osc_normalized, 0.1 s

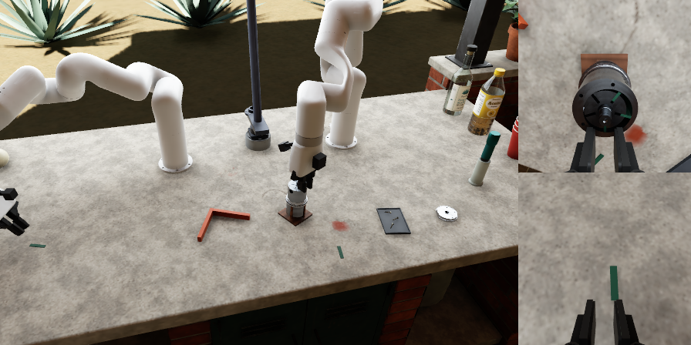R 350 -802 66, 22 56 -80, 93 -36 0, 17. L 452 34 151, 0 0 -100, -47 88 0, 17. Camera 1367 -335 930, -77 19 -61, 24 97 0

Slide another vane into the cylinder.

[0.000, 0.000, 0.000, 0.000, 0.000, 0.000, 0.62, 0.002, -0.002, 0.048, 0.000, 0.000, 0.000, 0.62]
